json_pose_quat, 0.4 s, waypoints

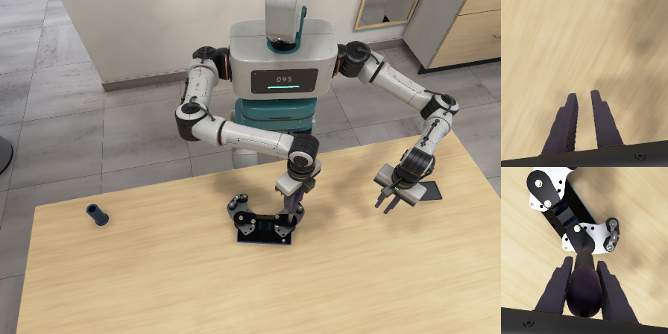R 482 11 229, 1 0 -100, -65 76 0, 35. L 473 309 150, 1 0 -100, -71 -71 0, 20. Base. Camera 926 -127 1114, -54 1 -84, 4 100 -1
{"right": {"position": [0.482, 0.011, 0.229], "rotation": [0.004, -0.346, 0.938, 0.001], "gripper": 0.035}, "left": {"position": [0.473, 0.309, 0.150], "rotation": [0.001, -0.924, 0.382, -0.002], "gripper": 0.020}, "base": [0.000, 0.000, 0.000]}

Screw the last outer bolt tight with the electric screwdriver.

{"right": {"position": [0.481, 0.009, 0.240], "rotation": [0.004, -0.345, 0.939, -0.001], "gripper": 0.024}, "left": {"position": [0.473, 0.309, 0.149]}}
